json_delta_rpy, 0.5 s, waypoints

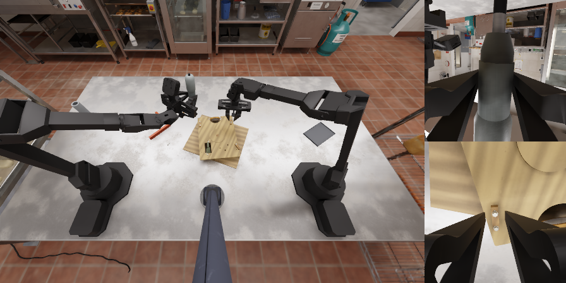R 373 -100 839, -2 1 -100, 10 100 1, 20. L 368 81 1001, 85 -49 -20, 50 87 1, 29. Head 0 60. Camera -93 0 1412, 50 0 -87, 0 -100 0

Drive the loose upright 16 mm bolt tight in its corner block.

{"right": {"position": {"x": 3.1, "y": 0.7, "z": -12.1}, "rotation": {"roll": -0.6, "pitch": -1.0, "yaw": 0.6}}, "left": {"position": {"x": 0.1, "y": -0.1, "z": 0.0}, "grip": 0.29}}
